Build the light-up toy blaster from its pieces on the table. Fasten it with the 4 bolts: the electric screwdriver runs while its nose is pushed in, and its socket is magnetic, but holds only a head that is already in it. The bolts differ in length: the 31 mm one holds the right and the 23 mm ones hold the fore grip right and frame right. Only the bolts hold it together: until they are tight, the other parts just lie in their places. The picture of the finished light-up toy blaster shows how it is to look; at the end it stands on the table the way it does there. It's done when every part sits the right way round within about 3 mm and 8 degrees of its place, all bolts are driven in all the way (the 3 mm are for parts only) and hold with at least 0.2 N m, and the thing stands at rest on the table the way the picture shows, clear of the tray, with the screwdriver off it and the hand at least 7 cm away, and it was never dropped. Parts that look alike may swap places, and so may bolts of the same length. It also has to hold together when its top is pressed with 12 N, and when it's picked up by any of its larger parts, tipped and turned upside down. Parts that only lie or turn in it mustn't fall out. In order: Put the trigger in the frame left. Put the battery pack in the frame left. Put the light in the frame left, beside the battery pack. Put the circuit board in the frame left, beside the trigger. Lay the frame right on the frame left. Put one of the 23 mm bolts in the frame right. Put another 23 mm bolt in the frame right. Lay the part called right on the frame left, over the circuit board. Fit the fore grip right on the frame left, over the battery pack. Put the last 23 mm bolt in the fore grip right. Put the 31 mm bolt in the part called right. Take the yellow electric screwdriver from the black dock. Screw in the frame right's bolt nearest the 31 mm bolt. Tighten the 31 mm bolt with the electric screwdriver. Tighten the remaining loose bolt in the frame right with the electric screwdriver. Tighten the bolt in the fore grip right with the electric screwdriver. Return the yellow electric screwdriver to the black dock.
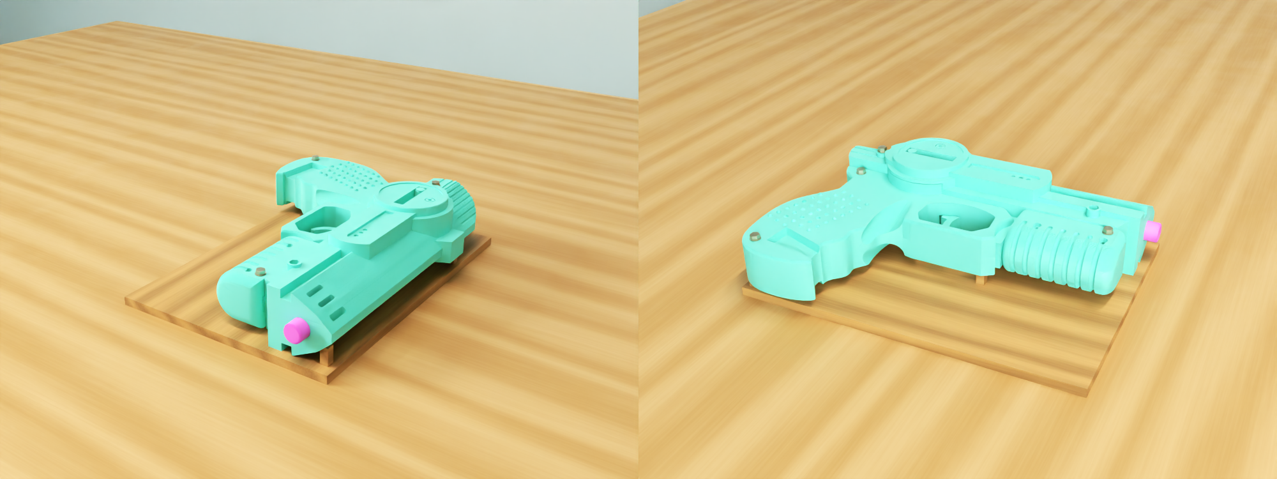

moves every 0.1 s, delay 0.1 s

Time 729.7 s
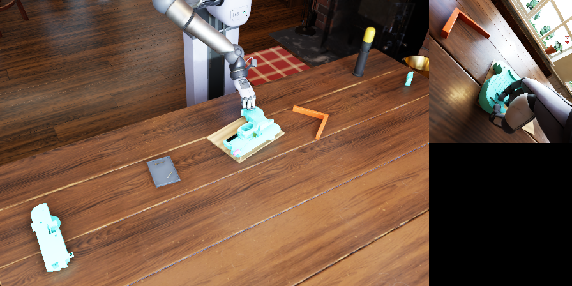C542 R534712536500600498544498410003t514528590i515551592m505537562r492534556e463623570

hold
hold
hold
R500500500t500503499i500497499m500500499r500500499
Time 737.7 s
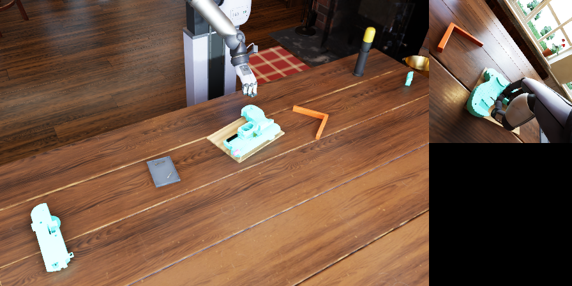C542 R534698537498600497545498411000t515535590i517545591m505538553r492536547e471602577

R505497496493489511500
R504497496492488513500
R503496496491488514500
R503496497490487514500
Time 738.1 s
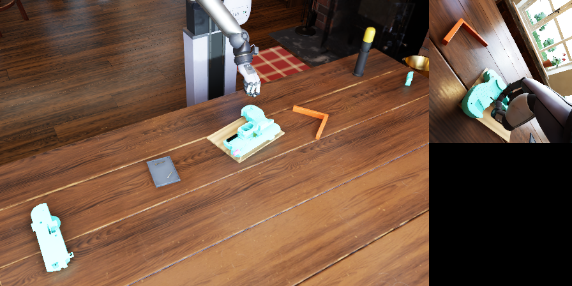C542 R535697535486598488556498417000t515535590i517545591m505538553r492536547e478599578

R504496497490487514500e517495503
R504496497490487514500
R504496497489487513500
R503497497488487512500
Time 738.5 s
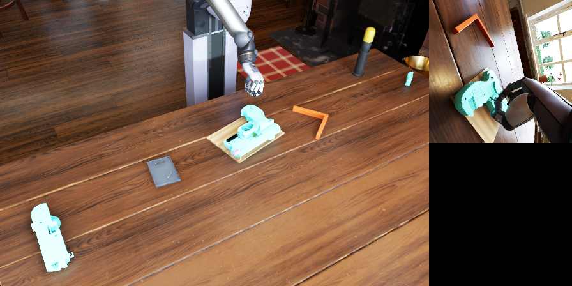C542 R535696533473592474569499427000t515535590i517545591m505538553r492536547e484597579

R503498497488487512500
R503497497488488511500
R503497497489489510500
R502498498491490508500
